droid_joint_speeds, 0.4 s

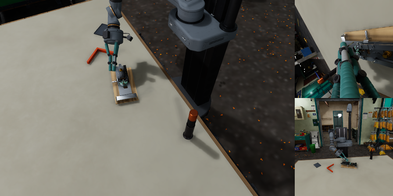R joints 82 -80 54 113 90 58 -123, 538 42 120, 39 72 -57, 26 -68 -68, 9. Torso joints 748. Base. Camera 740 888 1025, -25 -53 -81, -90 44 -2

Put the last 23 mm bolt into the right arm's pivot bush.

[0.16, 0.10, 0.37, 0.04, -0.16, 0.82, 0.09, 1.00, 0.000, 0.000, 0.000, 0.000]
